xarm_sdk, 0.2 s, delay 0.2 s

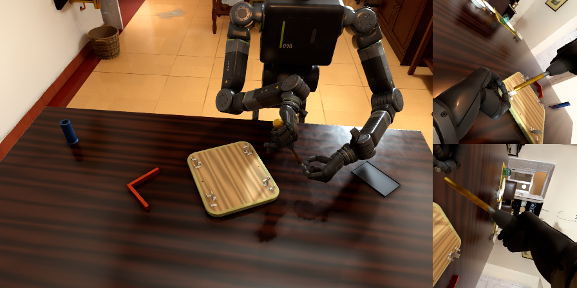R 550 -106 235, 48 -71 -51, 85 51 9, 0, tips 14 54 118, 23 47 125, 5 37 118, -10 39 73, -22 37 70. L 499 17 107, -19 -95 -23, -97 14 20, 0, tips 18 -39 106, 20 -51 107, 7 -45 64, -10 -42 58, -22 -41 52. Base. Camera 1299 -185 943, -73 -8 -68, -11 99 -1
right.set_servo_cartesian([550.3, -105.9, 235.0, 170.3, 58.6, 112.7])
right.set_gripper_position(0)
right.move_thumb(14.1, 54.0, 117.9)
right.move_index(23.4, 47.0, 124.6)
right.move_middle(5.0, 37.5, 118.2)
right.move_ring(-9.8, 38.6, 73.0)
right.move_little(-22.3, 36.7, 70.2)
left.set_servo_cartesian([498.7, 17.4, 107.2, 139.4, -72.1, -59.2])
left.set_gripper_position(0)
left.move_thumb(17.9, -38.8, 105.7)
left.move_index(19.8, -51.4, 107.5)
left.move_middle(6.6, -44.5, 64.2)
left.move_ring(-10.0, -42.0, 57.7)
left.move_little(-22.0, -40.8, 52.0)
base.move(0.0, 0.0, 0.0)

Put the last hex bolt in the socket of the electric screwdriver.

right.set_servo_cartesian([550.0, -105.7, 235.7, 170.4, 58.2, 112.7])
right.move_thumb(9.2, 62.1, 114.1)
right.move_index(21.5, 40.8, 122.3)
right.move_middle(5.0, 37.6, 118.5)
right.move_ring(-10.0, 39.9, 65.6)
right.move_little(-21.4, 38.7, 59.6)
left.set_servo_cartesian([498.9, 17.5, 107.4, 139.5, -72.1, -59.2])
left.move_thumb(18.6, -42.5, 103.7)
left.move_index(20.2, -48.4, 105.6)
left.move_middle(6.6, -44.6, 64.1)
left.move_ring(-10.1, -42.1, 57.6)
left.move_little(-21.7, -40.8, 51.9)
base.move(-0.1, -0.2, 0.0)
